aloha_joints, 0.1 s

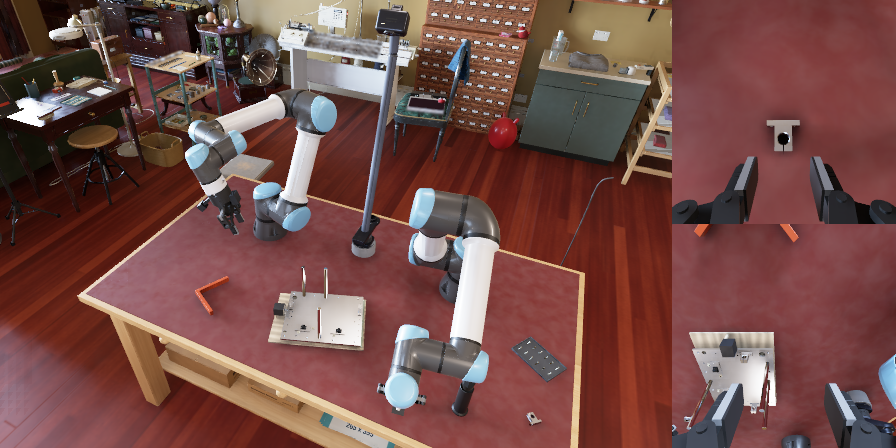R joints -19 -21 112 79 75 -130, 395 -325 302, -12 32 -94, -94 -34 0, 62. L joints -8 35 84 87 90 0, 618 369 67, -51 -7 -86, -15 99 0, 41. Camera 1372 488 1252, -72 -33 -61, -42 91 2
[-0.145, 0.602, 1.468, 1.517, 1.572, 0.003, 0.48, -0.326, -0.361, 1.958, 1.372, 1.301, -2.274, 0.73]

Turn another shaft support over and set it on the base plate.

[-0.149, 0.733, 1.299, 1.291, 1.565, 0.004, 0.43, -0.327, -0.361, 1.958, 1.371, 1.300, -2.275, 0.73]
